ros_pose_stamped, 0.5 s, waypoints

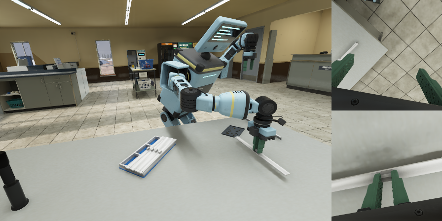R 609 -286 50, 0 0 -100, 85 -52 0, 17. L 318 291 351, 0 0 -100, 0 100 0, 110. Base. Camera 790 -1024 474, -69 65 -32, 70 72 -4
right_pose: {position: {x: 0.6087, y: -0.2856, z: 0.0496}, orientation: {x: -0.871, y: -0.491, z: -0.001, w: 0.001}}
right_gripper: {position: 0.0169}
left_pose: {position: {x: 0.3181, y: 0.2910, z: 0.3508}, orientation: {x: 0.002, y: 1.000, z: 0.001, w: 0.000}}
left_gripper: {position: 0.1100}
base: {forward: 0.0000, left: 0.0000, turn_left: 0.000}

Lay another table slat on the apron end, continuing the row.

right_pose: {position: {x: 0.6082, y: -0.2850, z: 0.1226}, orientation: {x: -0.871, y: -0.491, z: 0.000, w: 0.002}}
right_gripper: {position: 0.0004}
base: {forward: -0.0001, left: -0.0001, turn_left: 0.000}
